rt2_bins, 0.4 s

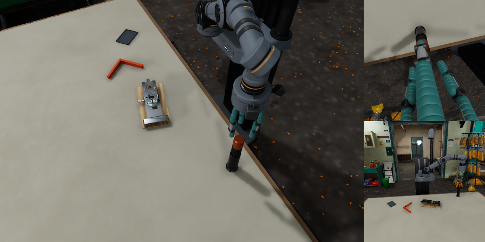R 349 499 259, 0 1 -100, 50 -86 -1, 55. Base. Camera 740 888 1025, -25 -53 -81, -90 44 -2

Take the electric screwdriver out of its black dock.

0 127 129 117 128 128 128 145 128 128 128
